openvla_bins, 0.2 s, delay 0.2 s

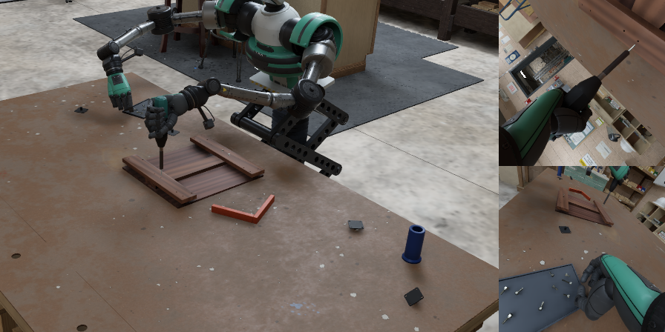R -413 -192 2332, 19 84 50, 26 45 -85, 0, tips 18 36 106, 18 58 108, 7 43 74, -10 40 66, -21 39 59. L -253 -91 1753, -22 56 -80, 95 -7 -30, 0, tips 37 -66 101, 19 -35 73, 6 -33 72, -9 -28 69, -21 -27 68. Base. Camera 1714, 5 -88 -47

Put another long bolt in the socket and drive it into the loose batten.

128 128 128 128 128 128 0 128 128 128 128 128 128 128 128 128 128 128 128 128 128 128 127 131 130 128 128 128 0 128 128 128 128 128 128 128 128 128 128 128 128 128 128 128 128 128 128
